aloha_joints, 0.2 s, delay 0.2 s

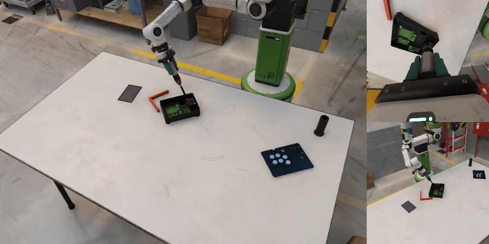R joints 101 89 -106 83 -64 79 72, 627 -357 974, 7 42 -91, -99 11 -3, 33. Torso joints 455. Base. Camera 1657 374 1897, -57 -39 -73, -48 87 -9
[1.762, 1.558, -1.849, 1.454, -1.112, 1.374, 1.259, 0.35, 0.455, 0.000, 0.000, 0.000]

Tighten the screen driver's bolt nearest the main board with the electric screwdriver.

[1.754, 1.594, -1.827, 1.470, -1.099, 1.384, 1.285, 0.00, 0.455, 0.000, 0.000, 0.000]
